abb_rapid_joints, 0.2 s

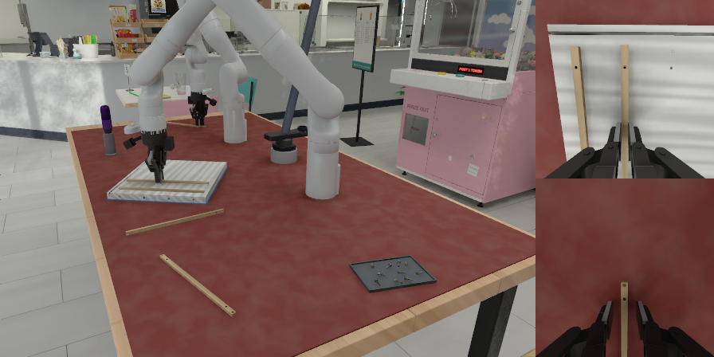R joints -61 33 25 134 -42 20 -110, 116 -628 32, 0 0 -100, 79 61 0, 31. L joints 28 44 -5 94 5 43 -2, 486 72 49, -1 0 -100, -55 -84 1, 8. Camera 730 1251 489, -44 -82 -36, -88 47 0
T_ROB_R: MoveAbsJ [-61.1,33.1,24.9,133.9,-42.3,20.3,-109.6], vmax, fine, tool0;
T_ROB_R: g_MoveTo 30.6;
T_ROB_L: MoveAbsJ [27.8,43.9,-5.0,93.9,5.0,43.1,-1.6], vmax, fine, tool0;
T_ROB_L: g_MoveTo 7.9;

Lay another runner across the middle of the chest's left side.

T_ROB_R: MoveAbsJ [-62.3,33.8,23.5,134.1,-43.5,19.2,-108.6], vmax, fine, tool0;
T_ROB_L: MoveAbsJ [27.7,44.2,-5.0,94.1,5.0,42.7,-1.6], vmax, fine, tool0;
T_ROB_L: g_MoveTo 0.0;
